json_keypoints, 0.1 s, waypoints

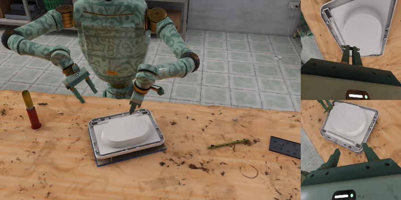R 488 -24 191, 20 54 -82, 88 -47 -10, 70. L 522 182 166, -12 -32 -94, 99 -6 -10, 9. Base. Camera 1469 375 937, -79 -10 -60, -12 99 0
{"right": {"points": [463.7, -89.2, 289.3, 448.4, -3.3, 195.5, 527.0, -45.4, 186.9]}, "left": {"points": [536.7, 220.7, 278.9, 537.0, 181.1, 164.7, 508.0, 182.8, 167.8]}, "base": [0.0, 0.0, 0.000]}

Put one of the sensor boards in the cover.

{"right": {"points": [457.6, -139.1, 309.0, 440.1, -73.1, 200.6, 511.0, -127.4, 193.1]}, "left": {"points": [531.4, 267.4, 276.9, 538.2, 249.3, 157.7, 512.4, 244.1, 160.0]}}
